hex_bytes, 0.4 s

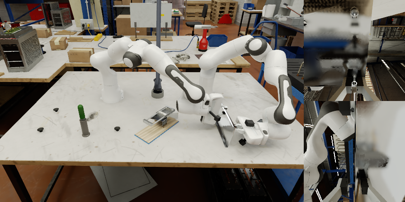R 430 660 1015, 100 10 -2, -10 100 0, 24. L 452 684 874, -100 -8 2, -2 0 -100, 9. Camera 805, 0 51 86, 100 0 0

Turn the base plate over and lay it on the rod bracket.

8018007FD800801800FFA800801803801800800FFF
